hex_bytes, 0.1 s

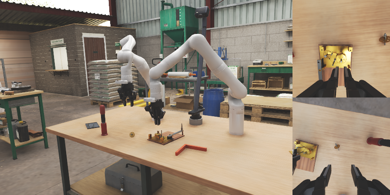R -137 304 1528, 0 100 0, -86 0 51, 49. L 50 413 1434, 1 100 0, -71 0 71, 13. Camera 1297, -1 18 98, 100 5 0

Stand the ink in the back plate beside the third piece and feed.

8008018008008008006D57FE7FD7EF800800800619
